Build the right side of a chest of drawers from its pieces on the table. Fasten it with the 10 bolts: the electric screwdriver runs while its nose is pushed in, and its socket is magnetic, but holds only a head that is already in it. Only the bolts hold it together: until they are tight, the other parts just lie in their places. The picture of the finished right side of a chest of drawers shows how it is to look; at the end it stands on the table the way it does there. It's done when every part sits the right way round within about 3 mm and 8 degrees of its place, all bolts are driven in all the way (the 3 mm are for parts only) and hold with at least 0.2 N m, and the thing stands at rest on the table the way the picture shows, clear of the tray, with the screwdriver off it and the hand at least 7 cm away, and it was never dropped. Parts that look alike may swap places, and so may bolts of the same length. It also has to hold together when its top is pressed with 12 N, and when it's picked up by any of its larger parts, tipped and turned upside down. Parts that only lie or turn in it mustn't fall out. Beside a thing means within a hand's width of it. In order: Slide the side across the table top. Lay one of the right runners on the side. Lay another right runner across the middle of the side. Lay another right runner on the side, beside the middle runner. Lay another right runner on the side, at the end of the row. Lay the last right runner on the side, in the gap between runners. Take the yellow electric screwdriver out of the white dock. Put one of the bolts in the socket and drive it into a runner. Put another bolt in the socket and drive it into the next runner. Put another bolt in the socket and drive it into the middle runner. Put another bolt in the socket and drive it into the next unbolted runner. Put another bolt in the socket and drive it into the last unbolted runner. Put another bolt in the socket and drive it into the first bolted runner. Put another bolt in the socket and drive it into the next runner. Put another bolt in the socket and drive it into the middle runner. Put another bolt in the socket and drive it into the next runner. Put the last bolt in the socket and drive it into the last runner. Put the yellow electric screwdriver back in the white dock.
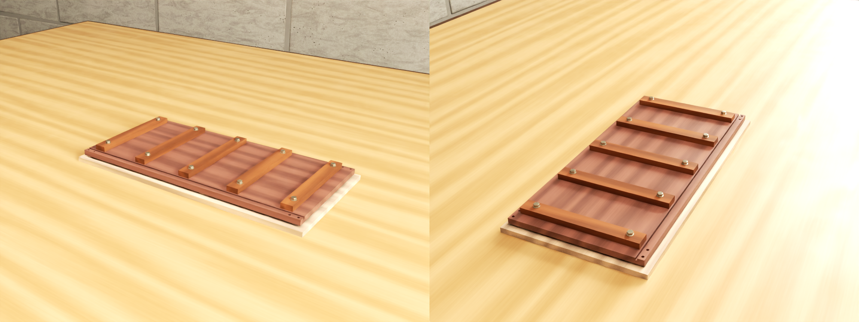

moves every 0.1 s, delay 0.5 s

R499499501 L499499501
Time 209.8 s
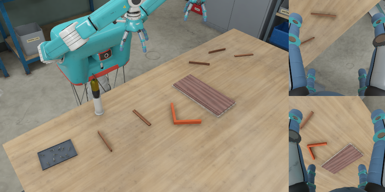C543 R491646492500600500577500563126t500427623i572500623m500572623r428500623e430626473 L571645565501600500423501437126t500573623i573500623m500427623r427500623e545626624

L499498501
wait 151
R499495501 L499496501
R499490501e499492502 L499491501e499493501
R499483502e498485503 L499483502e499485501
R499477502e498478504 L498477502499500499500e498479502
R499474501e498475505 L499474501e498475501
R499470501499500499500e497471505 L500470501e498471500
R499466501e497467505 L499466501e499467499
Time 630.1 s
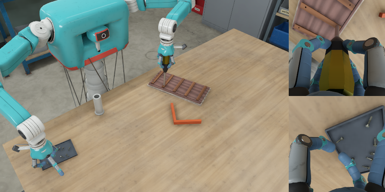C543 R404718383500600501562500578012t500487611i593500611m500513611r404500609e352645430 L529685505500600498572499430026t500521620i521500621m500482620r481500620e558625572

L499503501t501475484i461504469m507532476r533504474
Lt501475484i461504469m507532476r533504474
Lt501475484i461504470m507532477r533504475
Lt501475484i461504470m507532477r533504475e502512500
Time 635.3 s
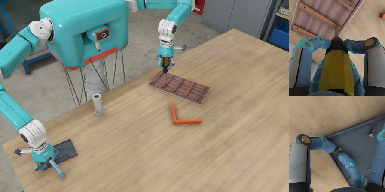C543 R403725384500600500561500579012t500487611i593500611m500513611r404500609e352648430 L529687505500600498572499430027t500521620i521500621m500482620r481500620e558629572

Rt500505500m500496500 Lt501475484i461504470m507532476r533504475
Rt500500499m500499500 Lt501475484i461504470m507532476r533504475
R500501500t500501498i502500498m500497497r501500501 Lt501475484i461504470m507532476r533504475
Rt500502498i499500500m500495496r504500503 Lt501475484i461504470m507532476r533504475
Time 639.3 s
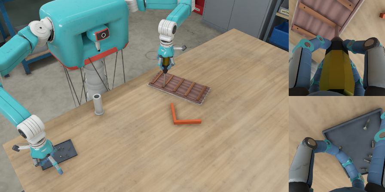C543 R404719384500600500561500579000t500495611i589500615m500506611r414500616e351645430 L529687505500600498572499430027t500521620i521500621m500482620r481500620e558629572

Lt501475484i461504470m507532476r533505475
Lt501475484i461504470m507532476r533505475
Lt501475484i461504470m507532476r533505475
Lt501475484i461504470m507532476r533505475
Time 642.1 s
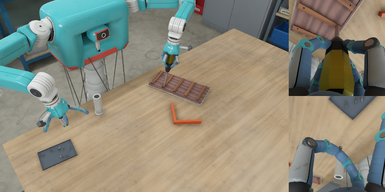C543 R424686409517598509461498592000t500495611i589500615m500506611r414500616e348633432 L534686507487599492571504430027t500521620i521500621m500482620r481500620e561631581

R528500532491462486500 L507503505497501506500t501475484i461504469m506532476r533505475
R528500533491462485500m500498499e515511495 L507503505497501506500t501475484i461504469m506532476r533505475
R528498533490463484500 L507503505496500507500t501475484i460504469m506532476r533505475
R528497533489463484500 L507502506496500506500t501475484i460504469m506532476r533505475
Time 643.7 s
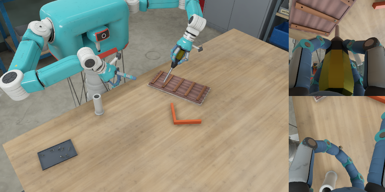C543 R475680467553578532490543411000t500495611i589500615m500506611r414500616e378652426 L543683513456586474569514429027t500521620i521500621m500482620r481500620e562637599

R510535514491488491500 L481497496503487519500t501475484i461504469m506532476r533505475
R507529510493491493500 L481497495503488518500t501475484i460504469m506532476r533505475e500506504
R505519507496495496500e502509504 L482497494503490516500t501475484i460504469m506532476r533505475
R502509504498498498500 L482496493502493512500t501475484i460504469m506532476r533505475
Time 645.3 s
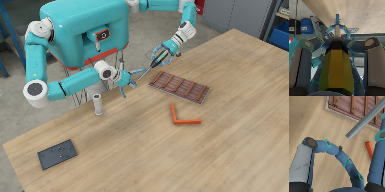C543 R490701485563568538551500414000t500495611i589500615m500506611r414500616e392670432 L518678503430558459571558460027t500521620i521500621m500482620r481500620e562642597

Lt501475484i461504469m507532476r533505475
Lt501475484i460504469m507532476r533505475
Lt501475484i460504469m507532476r533505475
L499497500t501475484i461504469m507532476r533505475
Lt501475484i461504469m507532476r533505475
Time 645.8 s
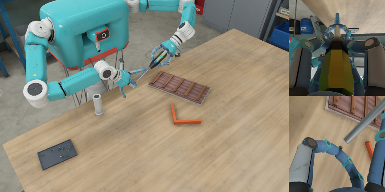C543 R490701485563568538551500414000t500495611i589500615m500506611r414500616e392670432 L517678502430558458571558460027t500521620i521500621m500482620r481500620e562642596

Lt501475484i461504469m507532476r533505475
Lt501475484i460504469m507532476r533505475
Lt501475484i460504469m507532476r533505475
Lt501475484i461504469m507532476r533505475
Lt501475484i461504469m507532476r533505475
Lt501475484i461504469m507532476r533505475
Lt501475484i460504469m507532476r533505475
Lt501475484i460504469m507532476r533505475
Lt501475484i461504469m507532476r533505475
Lt501475484i461504469m507532476r533505475
Lt501475484i461504469m507532476r533505475
Lt501475484i460504469m507532476r533505475
Lt501475484i460504469m507532476r533505475
Lt501475484i461504469m507532476r533505475
Lt501475484i461504469m507532476r533505475
Lt501475484i461504469m507532476r533505475
Lt501475484i460504469m507532476r533505475
Lt501475484i460504469m507532476r533505475
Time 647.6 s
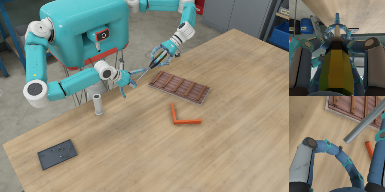C543 R490701485563568538551500414000t500495611i589500615m500506611r414500616e392670432 L516678502430558458571558460027t500521620i521500621m500482620r481500620e562642596

Lt501475484i461504469m507532476r533505475
Lt501475484i461504469m507532476r533505475
Lt501475484i461504469m507532476r533505475
Lt501475484i460504469m507532476r533505475
Rt500502498 Lt501475484i460504469m507532476r533505475
Lt501475484i461504469m507532476r533505475
Lt501475484i461504469m507532476r533505475
Lt501475484i461504469m507532476r533505475
Lt501475484i460504469m507532476r533505475
Lt501475484i460504469m507532476r533505475
Lt501475484i461504469m507532476r533505475
Lt501475484i461504469m507532476r533505475
Lt501475484i461504469m507532476r533505475
Lt501475484i460504469m507532476r533505475
Lt501475484i460504469m507532476r533505475
Lt501475484i461504469m507532476r533505475
Lt501475484i461504469m507532476r533505475
Lt501475484i461504469m507532476r533505475
Lt501475484i460504468m507532476r533505475
Lt501475484i460504468m507532476r533505475
Lt501475484i461504469m507532476r533505475
Lt501475484i461504469m507532476r533505475
Lt501475484i461504469m507532476r533505475
Lt501475484i460504468m507532476r533505475
Lt501475484i460504468m507532476r533505475
Lt501475484i461504469m507532476r533505475
Lt501475484i461504469m507532476r533505475
Lt501475484i461504469m507532476r533505475
Lt501475484i460504468m507532476r532505475
Lt501475484i460504468m507532476r532505475
Lt501475484i461504469m507532476r533505475
Lt501475484i461504469m507532476r533505475
Lt501475484i461504469m507532476r533505475
Lt501475484i460504468m507532476r532505475
Lt501475484i460504468m507532476r532505475
Lt501475484i461504469m507532476r532505475
Lt501475484i461504469m507532476r533505475
Lt501475484i460504469m507532476r533505475
Lt501475484i460504468m507532476r532505475
Lt501475484i460504469m507532476r532505475
Lt501475484i461504469m507532476r532505475
Lt501475484i461504469m507532476r532505475
Lt501475484i460504468m507532476r532505475
Lt501475484i460504468m507532476r532505475
Lt501475484i461504469m507532476r532505475
Lt501475484i461505469m507532476r532505475
Lt501475484i460504468m507532476r532505475
Lt501475484i460504468m507532476r532505475
Lt501475484i461504469m507532476r532505475
Lt501475484i461505469m507532476r532505475
Lt501475484i460504468m507532476r532505475
Lt501475484i460504468m507532476r532505475
Lt501475484i461505468m507532476r532505475
Lt501475484i461505469m507532476r532505475
Lt501475484i461505469m507532476r532505475
Lt501475484i460504468m507532476r532505475
Lt501475484i460504468m507532476r532505475
Lt501475484i460505469m507532477r532505476
Lt501475484i461505469m507532476r532505475
Lt501475484i461505469m507532476r532505475
Lt501475484i460505468m507532476r532505475
Lt501475484i460504468m507532476r532505475
Lt501475484i460505468m507532476r532505475
Lt501475484i461505469m507532476r532505475
Lt501475484i461505469m507532476r532505475
Lt501475484i460505468m507532476r532505475
Lt501475484i460505468m507532476r532505475
Lt501475484i460505469m507532477r532505476
Lt501475484i461505469m507532476r532505475
Lt501475484i461505469m507532477r532505476
Lt501475484i460505468m507532476r532505475
Lt501475484i460505468m507532476r532505475
Lt501475484i460505468m507532476r532505475
Lt501475484i461505469m507532476r532505475
Lt501475484i461505469m507532476r532505475
Lt501475484i460505468m507532476r532505475
Lt501475484i460505468m507532476r532505475
Lt501475484i460505469m507532477r532505476
Lt501475484i461505469m507532477r532505476
Lt501475484i461505469m507532477r532505476
Lt501475484i460505468m507532476r532505475
Lt501475484i460505468m507532476r532505475
Lt501475484i460505468m507532476r532505475
Lt501475484i461505469m507532477r532505476
Lt501475484i461505469m507532477r532505476
Lt501475484i460505468m507532476r532505475
Lt501475484i460505468m507532476r532505475
Lt501475484i460505468m507532476r532505475
Lt501475484i461505469m507532477r532505476
Lt501475484i461505469m507532477r532505476
Lt501475484i460505468m507532476r532505475
Lt501475484i460505468m507532476r532505475
Lt501475484i460505468m507532476r532505475
Lt501475484i461505469m507532477r532505476
Lt501475484i461505469m507532477r532505476
Lt501475484i460505468m507532476r532505475
Lt501475484i460505468m507532476r532505475
Lt501475484i460505468m507532476r532505475
Lt501475484i461505469m507532477r532505476
Lt501475484i461505469m507532477r532505476
Lt501475484i460505468m507532476r532505475
Lt501475484i460505468m507532476r532505475
Lt501475484i460505468m507532476r532505475
Lt501475484i461505469m507532477r532505476
L499497501502498501500t501475484i461505469m507532477r532505476
L498498500508493504500t501475484i460505468m507532476r532505475
L497498499513489507500t501475484i460505468m507532476r532505475
L497498499514488509500t501475484i460505468m507532476r532505475
L496498499512490507500t501475484i461505468m507532476r532505475
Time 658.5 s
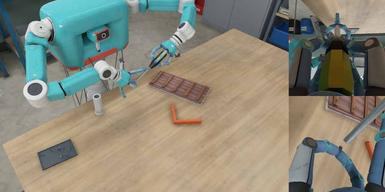C543 R490701485563568538551500414000t500495611i589500615m500506611r414500616e392670432 L516678502430558458571558460027t500521620i521500621m500482620r481500620e562642596

R499497501 L496500499507495504500t501475484i460505468m507532476r532505475
L496500499t501475484i460505468m507532476r532505475
L497500499t501475484i460505468m507532476r532505475
R500498500 L496500500498501499500t501475484i460505468m507532476r532505475
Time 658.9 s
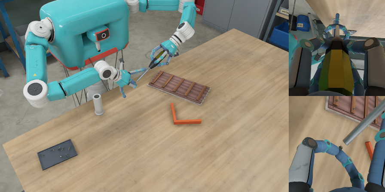C543 R490701485563568538551500414000t500495611i589500615m500506611r414500616e392670432 L516678501430558458571565473027t500521620i521500621m500482620r481500620e562640595

L497500500495504497500t501475484i461505468m507532476r532505475
L498499500493506495500t501475484i460505468m507532476r532505475
L499498500491507495500t501475484i460505468m507532476r532505476
L499498501493506496500t501475484i460505468m507532476r532505476
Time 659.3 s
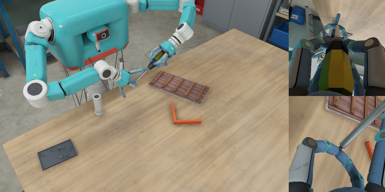C543 R490701485563568538551500414000t500495611i589500615m500506611r414500616e392669432 L515679501430558459568573487027t500521620i521500621m500482620r481500620e562640594

L500498501501500500500t501475484i461505469m507532476r532505476
L500497500508493505500t501475484i460505468m507532476r532505475
L499497500513489508500t501475484i460505468m507532476r532505476
L499497501514488508500t501475484i460505468m507532476r532505476
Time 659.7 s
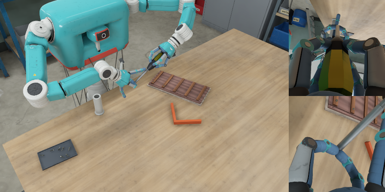C543 R490701485563568538551500414000t500494611i589500615m500506611r414500616e392669432 L514680500430558458569570481027t500521620i521500621m500482620r481500620e562641594

Rm500497498 L499498500514489508500t501475484i461505468m507532476r532505475
L499498500510492506500t501475484i460505468m507532476r532505475
Rt500502499 L499498500501499501500t501475484i460505468m507532476r532505476
L499498501493506496500t501475484i460505468m507532476r532505476
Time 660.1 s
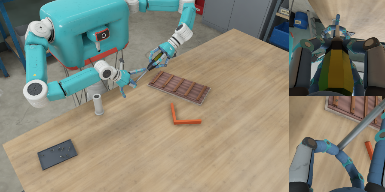C543 R490701485563568538551500414000t500494611i589500615m500506611r414500616e392669432 L514680500430558459570567476027t500521620i521500621m500482620r481500620e562641594

L499498501487511492500t501475484i461505469m506532477r532505476
L498499501486512491500t501475484i460505468m506532476r532505475
L498498501488510493500t501475484i460505468m506532476r532505476
L499498501492507496500t501475484i460505468m506532476r532505476
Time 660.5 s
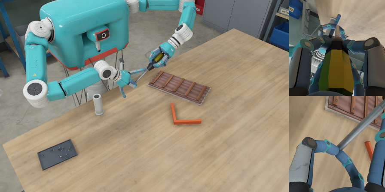C543 R490701485563568538551500414000t500495611i589500615m500506611r414500616e392669432 L514680500430558459563578503027t500521620i521500621m500482620r481500620e562639593

L499498501496503498500t501475484i460505468m506532476r532505476
Lt501475484i460505468m506532476r532505476
Lt501475484i460505468m506532476r532505476
Lt501475484i460505468m506532476r532505476
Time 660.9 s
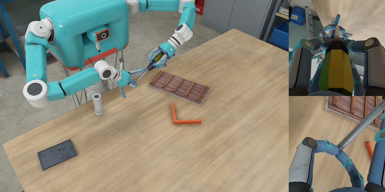C543 R490701485563568538551500414000t500495611i589500615m500506611r414500616e392669432 L514680500430558459569571484027t500521620i521500621m500482620r481500620e562641593

Lt501475484i460505468m506532476r532505476
Lt501475484i460505468m506532476r532505476
Lt501475484i460505468m506532476r532505476
Lt501475484i460505468m506532476r532505476
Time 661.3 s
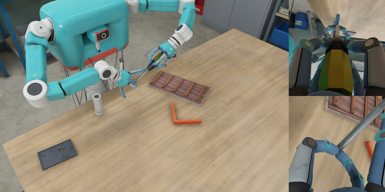C543 R490701485563568538551500414000t500495611i589500615m500506611r414500616e392669432 L514680500430558458570566474027t500521620i521500621m500482620r481500620e562642594

Lt501475484i460505468m506532476r532505476
Lt501475484i460505468m506532476r532505476
Lt501475484i460505468m506532476r532505476
Lt501475484i460505468m506532476r532505476
Lt501475484i460505468m506532476r532505476
Lt501475484i460505468m506532476r532505476
Lt501475484i460505468m506532476r532505476
L501497501t501475484i460505468m506532476r532505476
L502496502t501475484i460505468m506532476r532505476
L503494503t501475484i460505468m506532476r532505476
L505493504t501475484i460505468m506532476r532505476
L506493505t501475484i460505468m506532476r532505476
L506494505t501475484i460505468m506532476r532505476
L505495504t501475484i461505468m506532476r532505476
R499499501 L503496503t501475484i460505468m506532476r532505476
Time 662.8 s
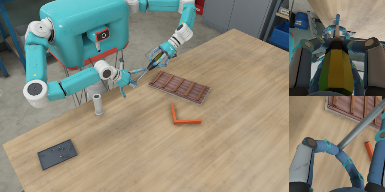C543 R490700485563568538551500414000t500495611i589500615m500506611r414500616e392669432 L514680500430558459570567475027t500521620i521500621m500482620r481500620e562642594

Lt501475484i460505468m506532476r532505476
L500497501t501475484i460505468m506532476r532505476
Lt501475484i460505468m506532476r532505476
Lt501475484i460505468m506532476r532505476
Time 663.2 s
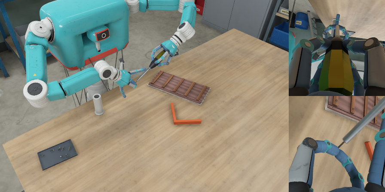C543 R490701485563568538551500414000t500495610i589500615m500505610r414500616e392669432 L517678502430558459570567475027t500521620i521500621m500482620r481500620e562641596

Lt501475484i460505468m506532476r532505476
Lt501475484i460505468m506532476r532505476
Lt501475484i460505468m506532476r532505476
Lt501475484i460505468m506532476r532505476
Lt501475484i460505468m506532476r532505476
Lt501475484i460505468m506532476r532505476
Lt501475484i460505468m506532476r532505476
Lt501475484i460505468m506532476r532505476
Lt501475484i460505468m506532476r532505476
Lt501475484i460505468m506532476r532505476
Lt501475484i460505468m506532476r532505476
Lt501475484i460505468m506532476r532505476
Lt501475484i460505468m506532476r532505476
Lt501475484i460505468m506532476r532505476
Lt501475484i460505468m506532476r532505476
Lt501475484i460505468m506532476r532505476
Lt501475484i460505468m506532476r532505476
Lt501475484i460505468m506532476r532505476
Lt501475484i460505468m506532476r532505476
Lt501475484i460505468m506532476r532505476
Lt501475484i460505468m506532476r532505476
Lt501475484i460505468m506532476r532505476
Lt501475484i460505468m506532476r532505476
Lt501475484i460505468m506532476r532505476
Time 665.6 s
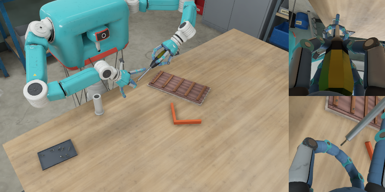C543 R490701485563568538551500414000t500495610i589500615m500505610r414500616e392669432 L518678502430558459570567475027t500521620i521500621m500482620r481500620e562640596

Lt501475484i460505468m506532476r532505476
Lt501475484i460505468m506532476r532505476
Lt501475484i460505468m506532476r532505476
Lt501475484i460505468m506532476r532505476
Lt501475484i460505468m506532476r532505476
Lt501475484i460505468m506532476r532505476
Lt501475484i460505468m506532476r532506476
Lt501475484i460505468m506532476r532506476
Lt501475484i460505468m506532476r532506476
Lt501475484i460505468m506532476r532506476
Lt501475484i460505468m506532476r532506476
Lt501475484i460505468m506532476r532506476
Lt501475484i460505468m506532476r532506476
Lt501475484i460505468m506532476r532506476
Lt501475484i460505468m506532476r532506476
Lt501475484i460505468m506532476r532506476
Lt501475484i460505468m506532476r532506476
Lt501475484i460505468m506532476r532506476
Lt501475484i460505468m506532476r532506476
Lt501475484i460505468m506532476r532506476
Lt501475484i460505468m506532476r532506476
Lt501475484i460505468m506532476r532506476
Lt501475484i460505468m506532476r532506476
Lt501475484i460505468m506532476r532506476
R497494499 L501497501t501475484i460505468m506532476r532506476
R494489496501501501500i502500498 L504497503t501475484i460505468m506532476r532506476
R489479492503504503500t500499499i503500497m500500499r497500499 L507497505t501475484i460505468m506532476r532506476
R485470489505507505500t500495500m500505500r493500495 L510497506t501475484i460505468m506532476r532506476
R484464484508511508500t500492501i504500497m500507501r491500493 L512497507499501498500t501475484i460505468m506532476r532506476
R485463481511516512500i510500492m500507501r495500496 L512497507500501496500t501475484i460505468m506532476r532506476
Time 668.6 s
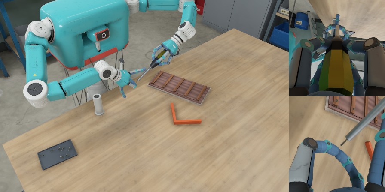C543 R490701485563568538551500414000t500495610i589500615m500505610r414500616e392669432 L518678502430558459570567475027t500521620i521500621m500482620r481500620e562640596

R484470478514521515500i509500493 L511496504500502493500t501475484i460505468m506532476r532506476
R482479477517524517500i505500495r497500497 L510495501500504491500t501475484i460505468m506532476r532506476
R480489473518528519500i502500498r497500497 L508494499500505489500t501475484i460505468m506532476r532506476
R479494470518531520500 L507493497501506487500t501475484i460505468m506532476r532506476
